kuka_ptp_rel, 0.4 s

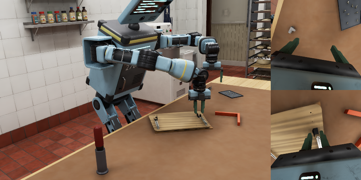R joints 114 2 -112 67 98 -69 -70, 546 9 810, -1 0 -100, 72 70 -1, 27. L joints 112 65 -94 111 86 -84 -19, 463 339 899, 1 0 -100, 91 41 0, 110. Torso joints 417. Base. Camera 1176 -1210 1352, -64 71 -29, 75 65 -6

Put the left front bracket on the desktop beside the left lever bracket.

L: PTP_REL {A1 -3.57, A2 12.70, A3 0.00, A4 2.99, A5 -1.84, A6 3.17, A7 -9.46}
